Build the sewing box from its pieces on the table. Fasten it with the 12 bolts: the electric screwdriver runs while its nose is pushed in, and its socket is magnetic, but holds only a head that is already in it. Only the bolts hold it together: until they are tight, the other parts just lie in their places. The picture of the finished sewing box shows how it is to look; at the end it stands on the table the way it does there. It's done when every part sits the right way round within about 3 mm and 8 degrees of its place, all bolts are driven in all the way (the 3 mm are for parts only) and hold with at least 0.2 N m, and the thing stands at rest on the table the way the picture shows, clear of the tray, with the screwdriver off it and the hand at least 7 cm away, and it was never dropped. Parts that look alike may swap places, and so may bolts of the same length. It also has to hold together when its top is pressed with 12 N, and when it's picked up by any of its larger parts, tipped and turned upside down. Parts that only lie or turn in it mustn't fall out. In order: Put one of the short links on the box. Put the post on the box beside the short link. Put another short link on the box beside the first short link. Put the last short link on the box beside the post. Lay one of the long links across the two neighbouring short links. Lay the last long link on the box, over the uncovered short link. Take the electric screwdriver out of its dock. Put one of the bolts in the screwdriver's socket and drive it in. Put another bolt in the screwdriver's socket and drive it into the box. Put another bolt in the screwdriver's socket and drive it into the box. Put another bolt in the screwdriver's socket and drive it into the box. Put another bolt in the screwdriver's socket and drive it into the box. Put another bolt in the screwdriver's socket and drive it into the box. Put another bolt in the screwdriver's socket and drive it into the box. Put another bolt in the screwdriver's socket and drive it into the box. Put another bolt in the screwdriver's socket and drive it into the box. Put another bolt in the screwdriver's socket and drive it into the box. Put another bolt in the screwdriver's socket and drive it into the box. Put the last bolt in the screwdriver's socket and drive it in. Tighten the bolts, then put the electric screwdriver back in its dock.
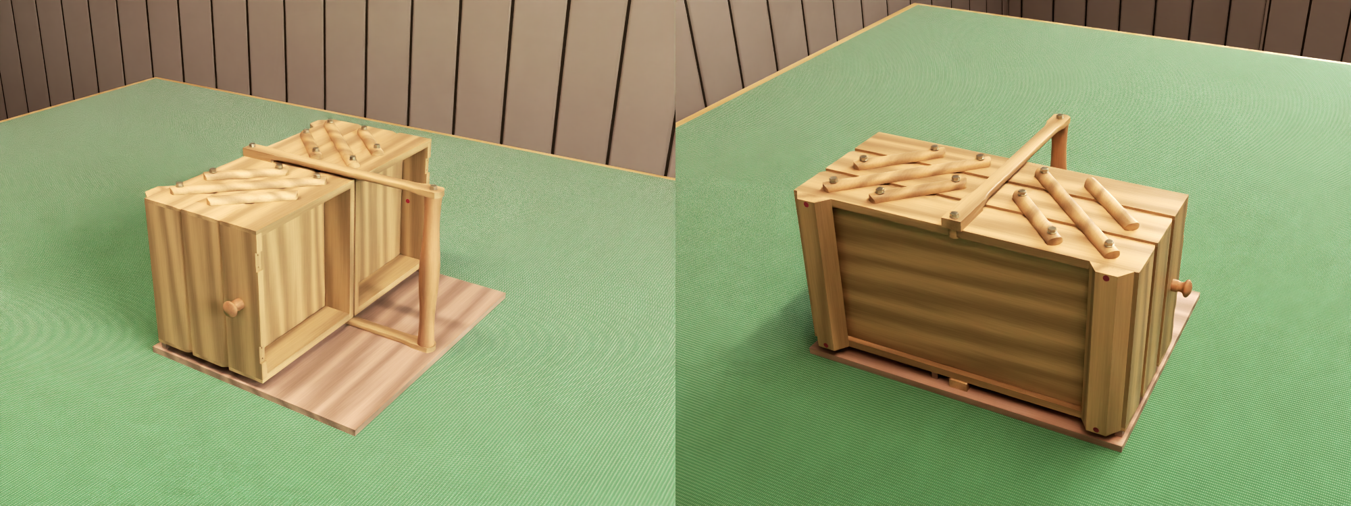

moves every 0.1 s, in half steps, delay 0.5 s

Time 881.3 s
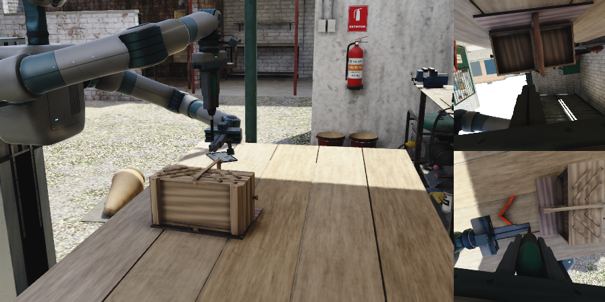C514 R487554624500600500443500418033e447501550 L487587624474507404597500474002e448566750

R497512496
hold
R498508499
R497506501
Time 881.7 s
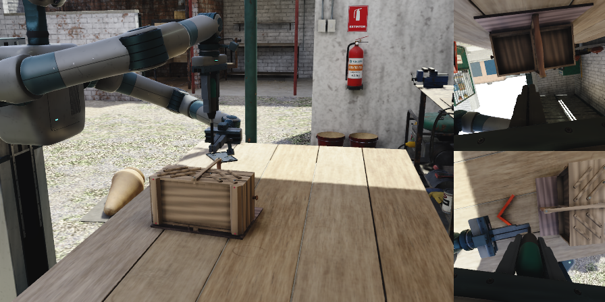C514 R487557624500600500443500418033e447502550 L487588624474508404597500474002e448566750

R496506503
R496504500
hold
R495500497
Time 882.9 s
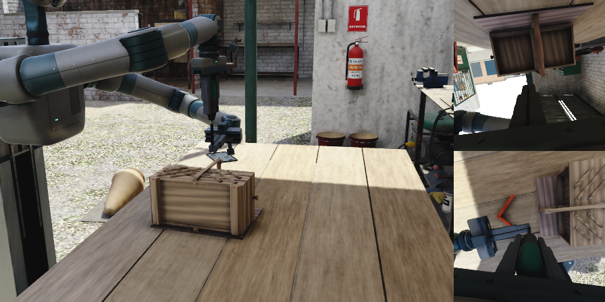C514 R487557624501600500443501418033e447502550 L487587624474507404596500474001e448566750

hold
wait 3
L498496499
hold
hold
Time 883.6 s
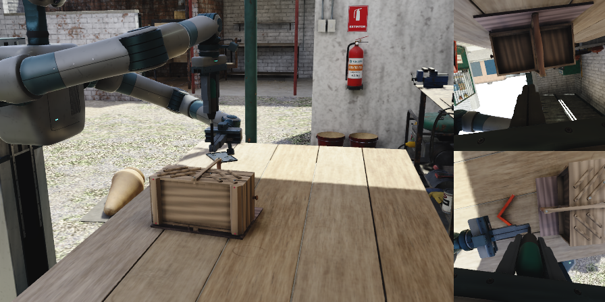C514 R487557624501600500443501418033e447502550 L487587624474507404597500474001e448566750

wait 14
L498498499500500500514
L498498499500500500508
hold
L496498498
hold
R497494501 L498498504
R498490499 L500498509
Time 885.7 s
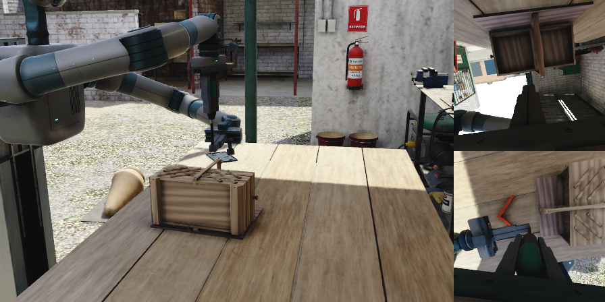C514 R487557624501600500443501418033e447502550 L487587624474507404597500474015e448566750

R498480490 L505498522
R499468475 L508500535
R499468446 L507504550510498507500
R503478417 L506510561523496518500
R505492389 L505518582540494533500
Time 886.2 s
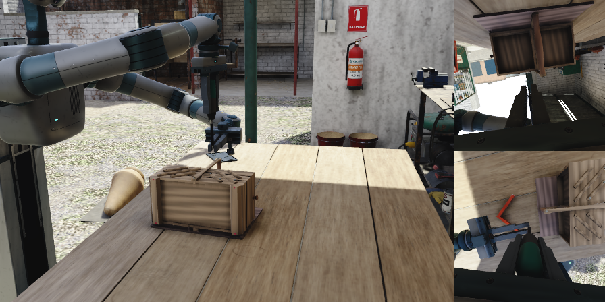C514 R487557624501600500443500418033e447502550 L487587624474507404596500474009e448566750

R507498375 L507524604553490546500
R509500371 L509530622563484553500
R507500372 L511534632567478555500
R507498376 L509536638570472554500
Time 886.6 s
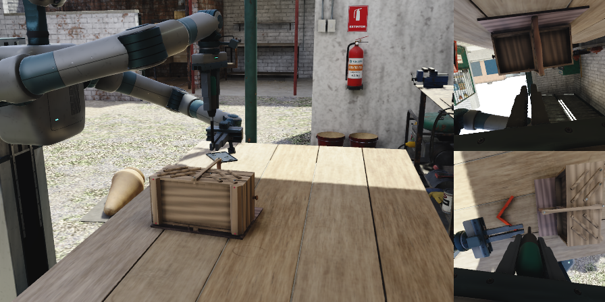C514 R488553620501600500443500418033e445500545 L489588630474508404597503474007e446563754

R506500378499500502500 L508536639570466552500
R505508398 L508534639569462549500e472430535
R503520426 L511534639569458547500
R500522458 L512534639568452544500
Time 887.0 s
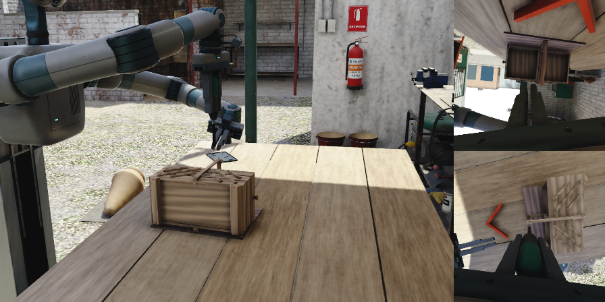C514 R490553598501600501443501418033e441502529 L491593649476533409592536489007e443550763

R498516481 L512534644567448541500
L512532644565444536500
L512528646564440533500
L512528646564436529500
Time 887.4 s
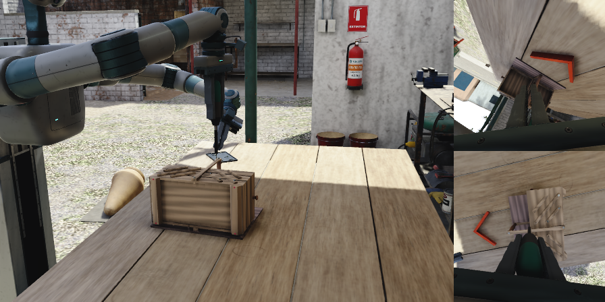C514 R491555581500600501443500418033e436504517 L492599672479559422577559524007e437538770

L512526646562434523500
L512526646562432519500
L514524645560430514500
L512526644558428508500
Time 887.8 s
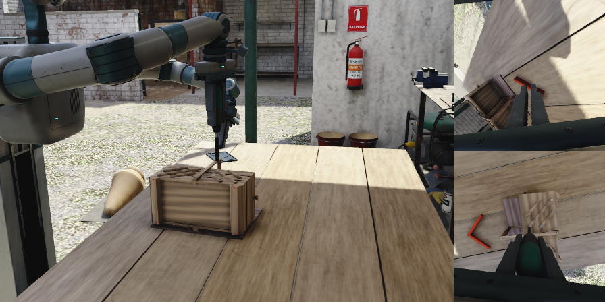C514 R491557579500600500443500418033e435506516 L495604692484578439554558561007e432532774

L513530642556428503500
L510548625550434498500
L507570604540446495500
L504580571529462496500
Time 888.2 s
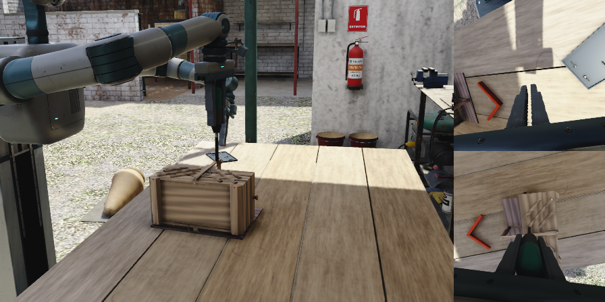C514 R491557578500600500443500418033e435506516 L497608716490593464519537591007e428529777

L502576541
L501554516508492497500
hold
hold
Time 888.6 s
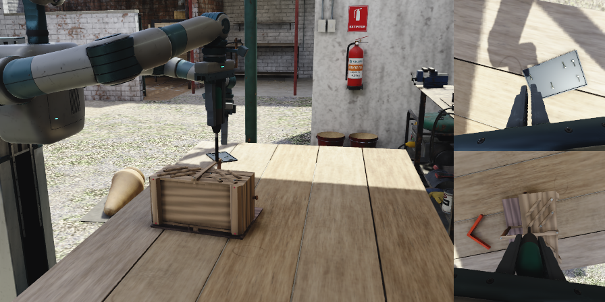C514 R491557578500600500443500418033e435506516 L499615738497600491480508598007e425529778

L496500498
hold
hold
hold
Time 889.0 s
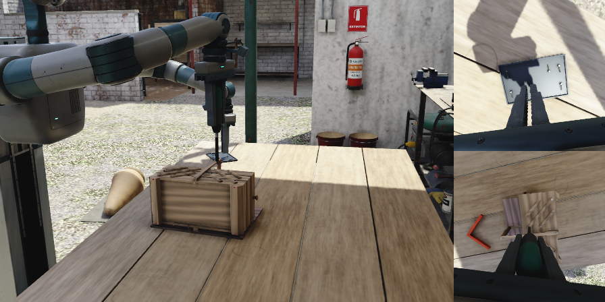C514 R491557578500600500443500418033e435506516 L500626745499600500468500595007e426532777

hold
hold
hold
hold
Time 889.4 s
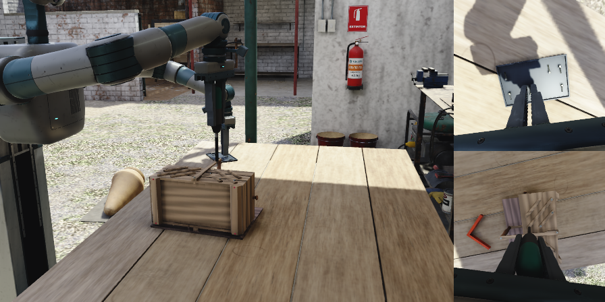C514 R491557578500600500443500418033e435506516 L500627745499600500468499595007e426532777

hold
hold
hold
hold
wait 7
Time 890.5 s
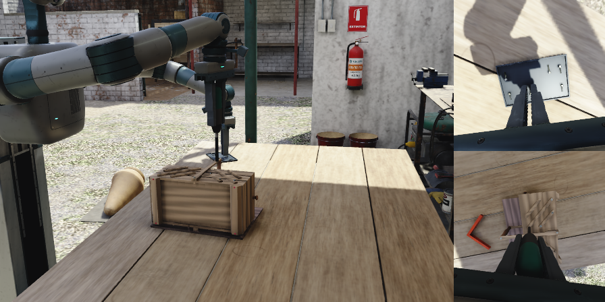C514 R491557578500600500443500418033e435506516 L500627745499600500469500595007e426532777

hold
hold
hold
hold
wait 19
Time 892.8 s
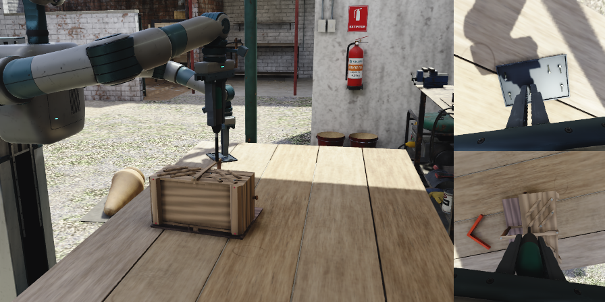C514 R491557578500600500443500418033e435506516 L500627745499600500469500595007e426532777

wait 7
L496498498500498500500
R495500502 L496504500500496500500
R492504503 L494508499501494498500
R491506505 L496514500
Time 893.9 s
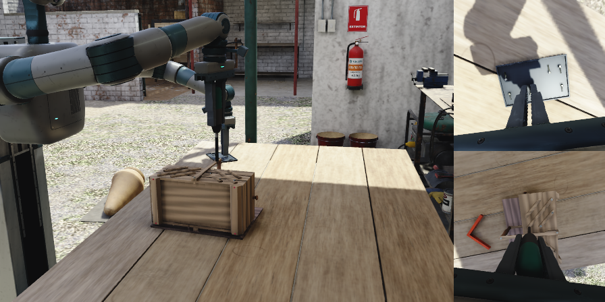C514 R491557578500600500443500418033e435506516 L500627745499600500469500595007e426532777

R493504505 L496514498
hold
hold
hold
hold
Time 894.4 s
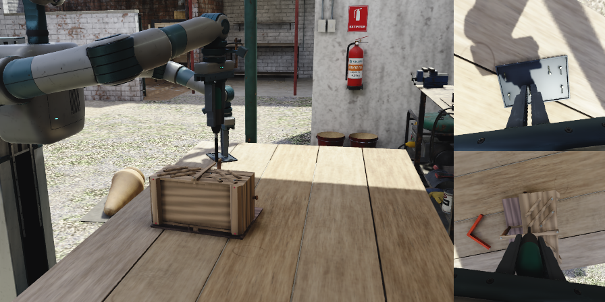C514 R490558579500600500443500418033e435506516 L500629745500600501466499594007e426532777

hold
hold
hold
hold
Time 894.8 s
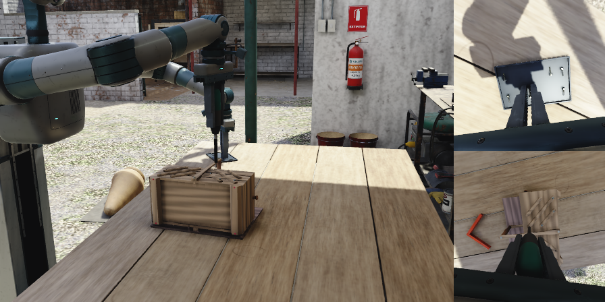C514 R490559580500600500443500418033e436507516 L500630745500600501466499594007e426533777

hold
hold
hold
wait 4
R496498498
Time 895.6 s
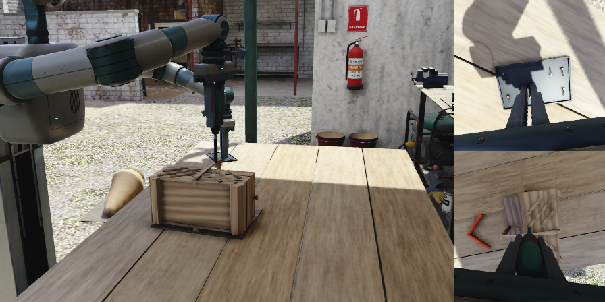C514 R490559580500600500443500418033e436507516 L500630745500600501466499594007e426533777

R496502498
R496506498
R496508498
R496506498
R496504498
R496504498
hold
R498504499
R498502499
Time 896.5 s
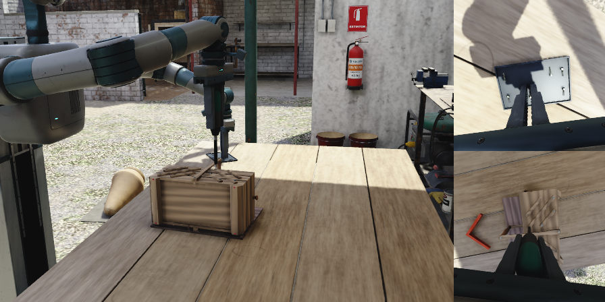C514 R490560580500600500443500418033e436508515 L500630745500600501466499594007e426533777

R498504499
R496502498
R496504498
hold
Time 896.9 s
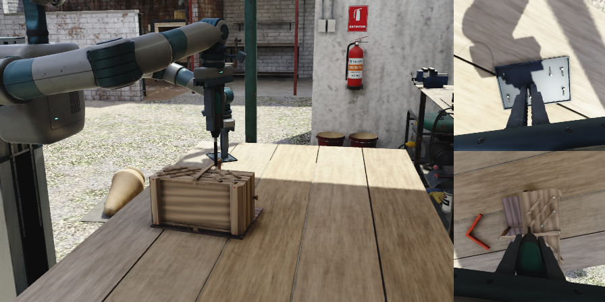C514 R490561579500600500443500418033e436508515 L500630745500600501466499594007e426533777

hold
L498498499
hold
hold
